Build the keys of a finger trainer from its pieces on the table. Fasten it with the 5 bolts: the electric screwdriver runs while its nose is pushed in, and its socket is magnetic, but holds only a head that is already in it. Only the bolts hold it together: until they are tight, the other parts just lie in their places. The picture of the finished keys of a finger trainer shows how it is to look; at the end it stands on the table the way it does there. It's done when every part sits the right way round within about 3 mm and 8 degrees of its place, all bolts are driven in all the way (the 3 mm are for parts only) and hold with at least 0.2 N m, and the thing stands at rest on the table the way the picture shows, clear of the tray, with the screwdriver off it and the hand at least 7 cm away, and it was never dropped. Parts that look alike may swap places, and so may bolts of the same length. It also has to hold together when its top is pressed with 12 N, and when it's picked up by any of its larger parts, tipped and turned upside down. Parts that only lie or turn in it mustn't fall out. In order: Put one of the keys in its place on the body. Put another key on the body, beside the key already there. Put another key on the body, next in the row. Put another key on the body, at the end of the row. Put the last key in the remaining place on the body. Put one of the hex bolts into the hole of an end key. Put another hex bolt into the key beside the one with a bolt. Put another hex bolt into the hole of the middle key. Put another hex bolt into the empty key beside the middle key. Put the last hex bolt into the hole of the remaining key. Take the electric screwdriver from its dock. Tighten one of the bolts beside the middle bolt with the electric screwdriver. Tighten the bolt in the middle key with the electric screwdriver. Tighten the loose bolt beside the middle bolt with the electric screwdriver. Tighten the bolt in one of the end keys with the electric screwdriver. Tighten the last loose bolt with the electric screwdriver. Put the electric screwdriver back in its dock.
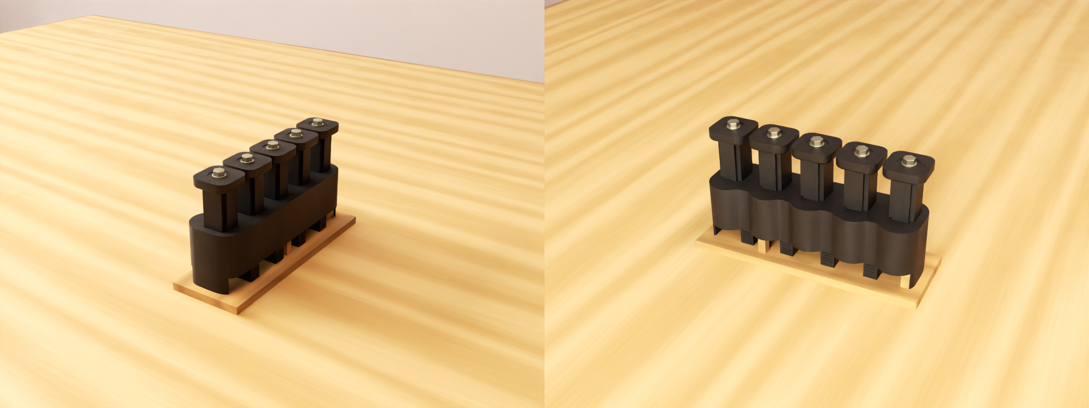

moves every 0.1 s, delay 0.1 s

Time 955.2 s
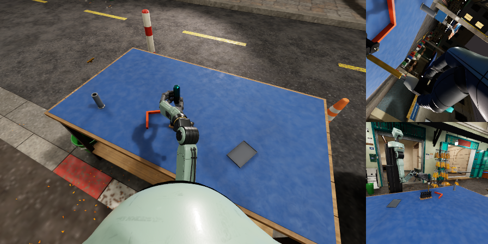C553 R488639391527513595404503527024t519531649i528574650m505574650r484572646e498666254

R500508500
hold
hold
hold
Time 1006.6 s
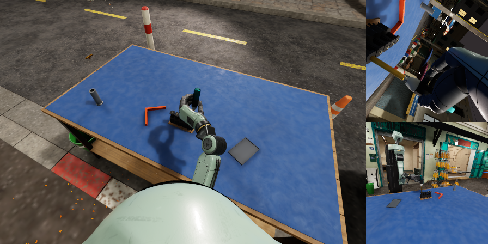C553 R511635381526512596404496527023t516531649i526574650m505574649r484573646e500667250

hold
hold
hold
hold
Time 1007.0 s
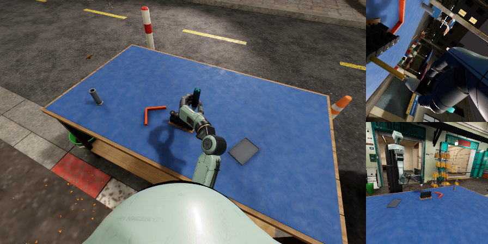C553 R511635381526512596404496527023t516531649i526574650m505574649r484573646e500667250

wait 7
R499511502t507538486
R492508503496500494500t507535489i500481494m501491497
R483504505495500487500t506532490i500483494m501492497r501494498
R481504507494500485500t506531490i500483494
R484504507494500488500t505530491i500484494m500493497
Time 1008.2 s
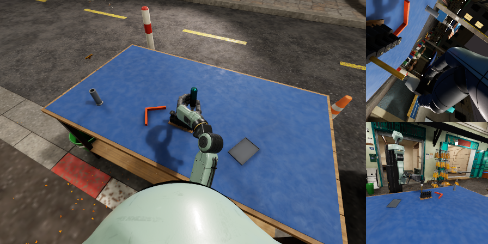C553 R506635382528512595404510527023t516531649i526574650m505574650r484573646e500667252

R486505506494500490500t505529491i500485495r500495498
R486506507494499490500
R485507508493499489500t504529492m501494498
R484508508493500489500t504528492i500486496m501495498
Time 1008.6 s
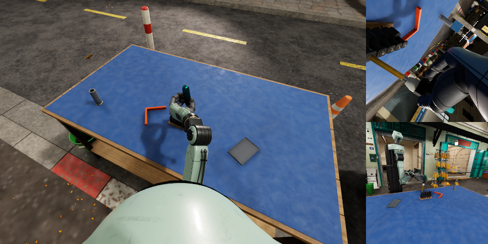C553 R501635385530514594407525526024t517530649i526573650m505573649r484572646e499666257

R483508508493500489500
R484508507493499488500i500487496
R490506505495499492500
R497502502
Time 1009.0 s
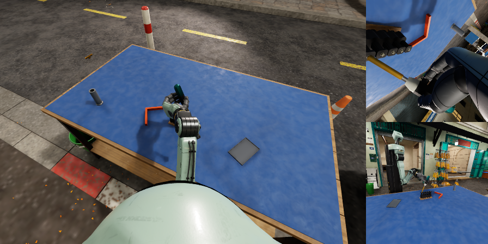C553 R494637388533517593413544523024t516531649i527573650m505574650r483573646e498665264

R502492499499500501500r501495498
R505480497501500504500
R508478495504500508500i500485495r500496499
R512484494506500511500t501526492i500484494r500497499
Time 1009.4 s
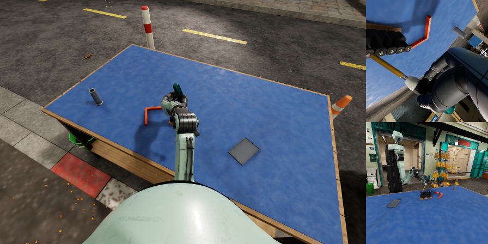C553 R494634387533518593413544522024t519532649i527575651m505574650r484572646e498664267

R515489493506500512500
R515488492507500512500t500526492
R515489492507500512500
R516489492507500512500
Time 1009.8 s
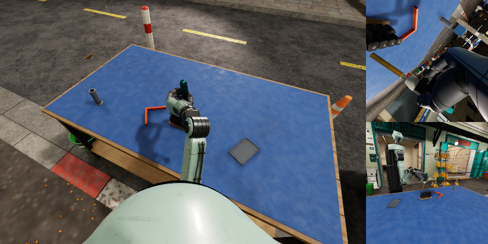C553 R500627384530516594407526525024t519532649i527575650m505574650r484572646e501665263

R516490492506500512500
R516490493506501512500
R511493495505501508500
Rt499526493
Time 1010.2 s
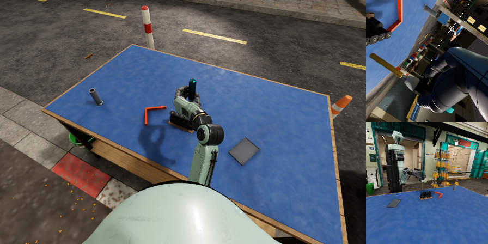C553 R507623381527512596404505527024t518532649i527575650m505574650r484572646e502666258

Rt499526492
hold
R500499500
hold
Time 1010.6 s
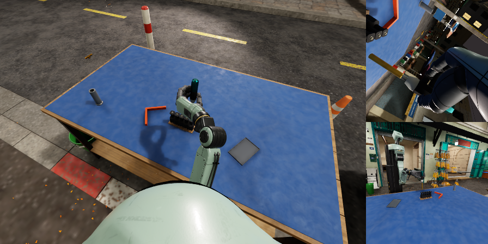C553 R508622381527511596404502527024t518531649i527575650m505574650r484572646e502666257

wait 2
Rt499526492
hold
Rm500493497
hold
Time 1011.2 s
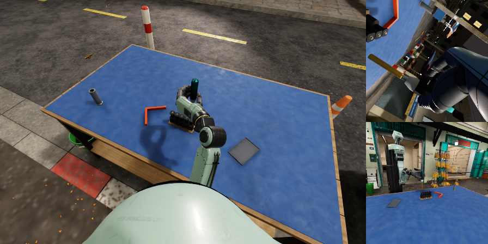C553 R508622381527511596404503527024t517531649i527574650m505574650r484573646e502666257

hold
hold
hold
Rt499526492
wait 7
Rt498526492
hold
hold
Rr501496499
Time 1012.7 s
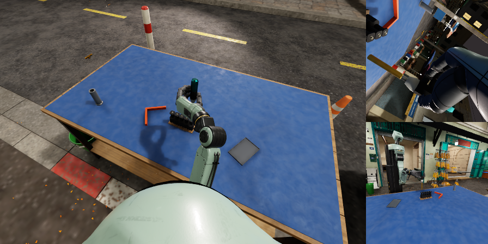C553 R508622381527511596404503527024t517531649i527574650m505574650r484573646e502666257

hold
hold
hold
hold
hold
hold
hold
hold
hold
hold
hold
hold
hold
hold
hold
hold
hold
hold
hold
Rt499526492
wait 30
Rt500526492
hold
hold
hold
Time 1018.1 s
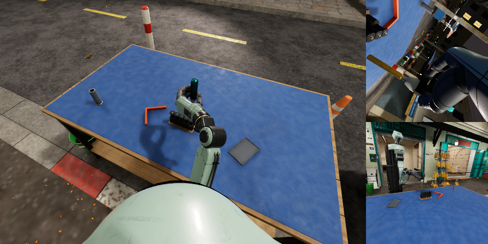C553 R508622381527511596404503527024t516531649i527574650m505574650r484574646e502666257

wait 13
R499492500
R497482500
R491472502
R483466505
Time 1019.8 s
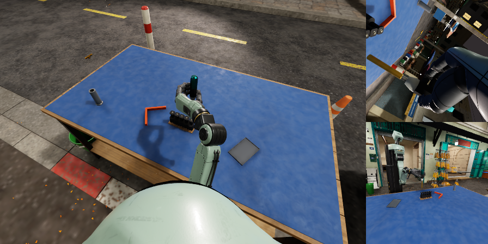C553 R506615381527511596404503527024t516531649i527574650m505574650r484574646e503665262

R474464507500499500500
R466466508
R459469510500499500500
R454473512
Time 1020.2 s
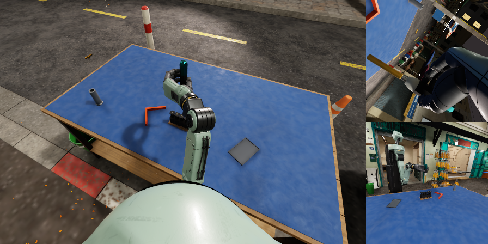C553 R494602384527511596404503526024t516531649i527574650m505574650r484574646e503662274

R453477512
R454480512500498500500
R453482512
R452483511
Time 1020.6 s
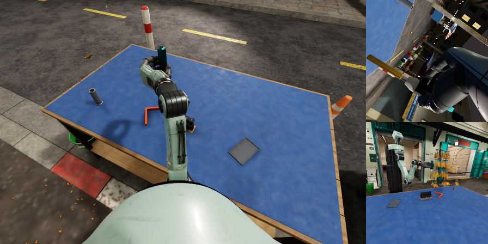C553 R473592390525512596403503525024t516531649i527574650m505574650r484574646e494657288

R451485512501498500500
R451487513
R452490513
R451491513
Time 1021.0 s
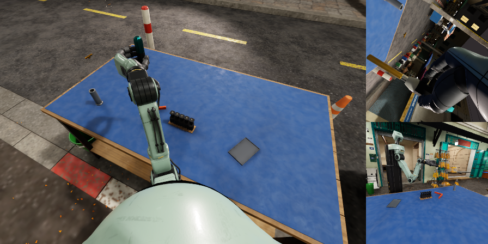C553 R449586396524511596403503524024t516531649i527574650m505574650r484574646e478649297

R450493512500498500500
R451494512
R452494513
R451494513501498500500
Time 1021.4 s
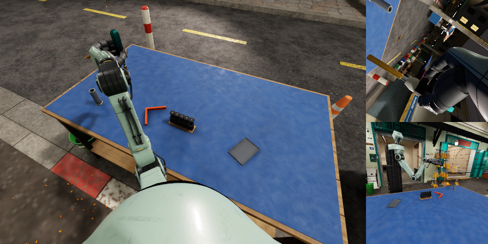C553 R429583401523512597403503523024t516531649i527574650m505574650r484574646e469645300

R450495513
R450496512m501492497
R450497512500498500500
R451498513
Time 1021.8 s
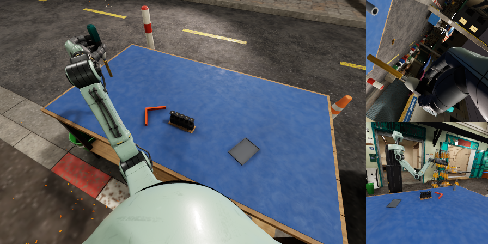C553 R407581407522511597403503522024t516531649i527574650m506574650r484574646e456637302

R452498514
R452499515501498500500
R451501514
R451503513500498501500
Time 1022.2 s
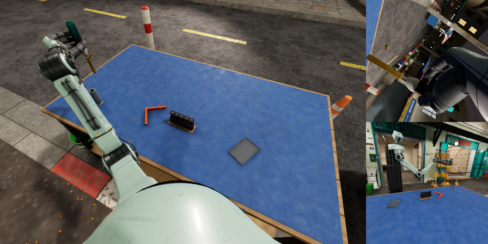C553 R385581413521511597402503521024t516531649i527574650m506574650r484574646e445628304

R453504513
R455506513500498500500
R461508511
R470510509501498500500
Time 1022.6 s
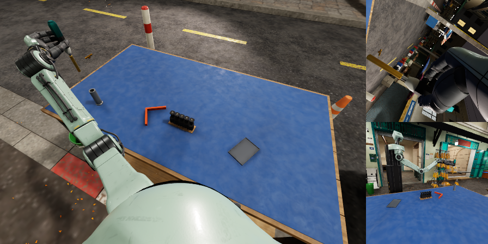C553 R363583419520512597402502520024t516531649i527574650m506574650r484574646e435616306

R480510506
R489509504500498500500
R496506503
hold
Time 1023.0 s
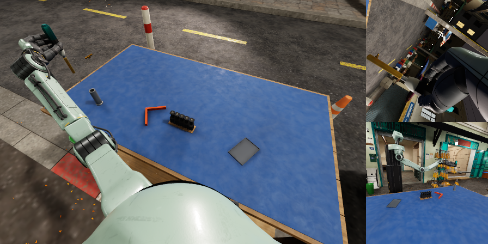C553 R355587421518511598402502518024t516531649i527574650m506574650r484574646e431610306

hold
hold
hold
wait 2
R501500499
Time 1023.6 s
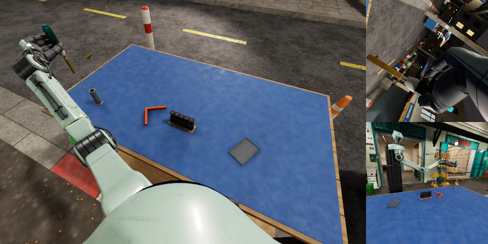C553 R355587421518511598402502518024t516531649i527574650m506574650r484574646e431610306

R501504499
R500511500e499512500
R500518500e499520501
R500523500e499526501
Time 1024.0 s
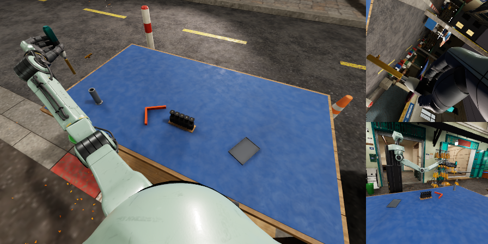C553 R355588421518511598402502518024t516531649i527574650m506574650r484574646e431609306

R500525500e499528501
R501529499e499532501
R501531499e498536501
R500531500e497538502
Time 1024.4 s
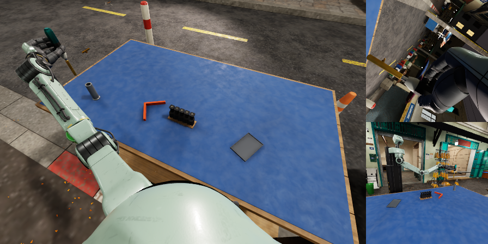C553 R355591421518511598402502518024t516531649i527574650m506574650r484574646e432611306

R500530501t501526492e496538503
R500527500e495538504
R500523500e494536505
R500518500e494533505
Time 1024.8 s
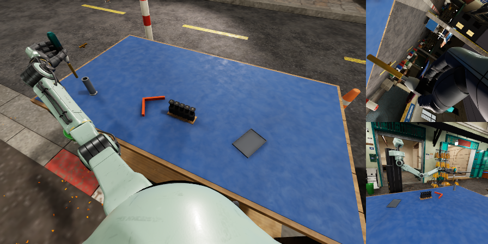C553 R355594421518511598402502518024t517531649i527574650m506574650r484573646e433613305

R500512500e494527505
R500505500e494519505
Re495511504
hold
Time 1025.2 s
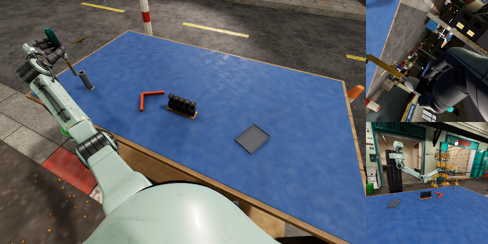C553 R355590421518511598402502518024t517531649i527574650m506574650r484573646e432611306

hold
hold
hold
hold
hold
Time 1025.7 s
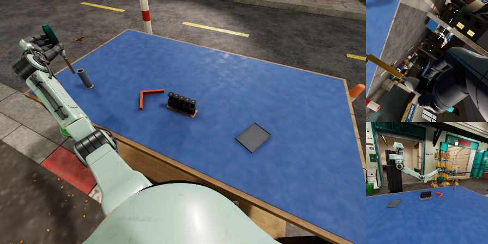C553 R355587421518511598402502518024t517531649i527574650m506574650r484573646e431610306

hold
hold
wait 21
R501499506
R501499513
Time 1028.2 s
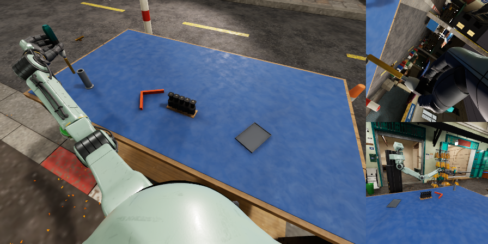C553 R355587421518511598402502518024t517531649i527574650m506574650r484573646e431610306

R502499518501501500500
R501500519
R500501516
R500503512501499500500
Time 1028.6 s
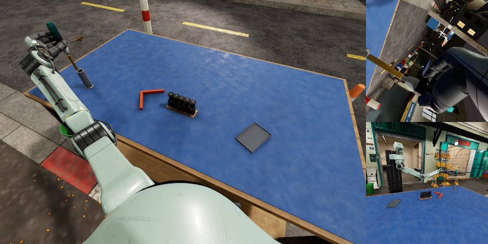C553 R355588429519511598402502519024t517531649i527574650m506574650r484573646e431605310

R501506507
R500509504
R499515501
R499521500
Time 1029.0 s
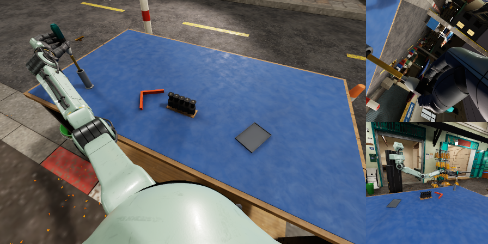C553 R355591433519510598402502518024t517531649i527574650m506574650r484573646e432602312

R499530499
R500534500
R501532499
R502526499
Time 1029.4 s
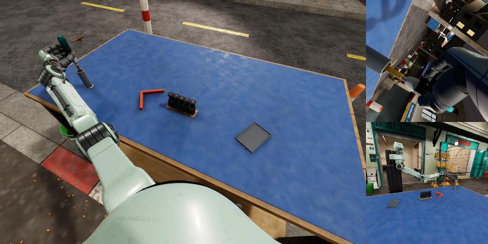C553 R355605433519510598402502518024t517531649i527574650m506574650r484573646e433606310

R501517499
R500510499
R500505499
R500502500
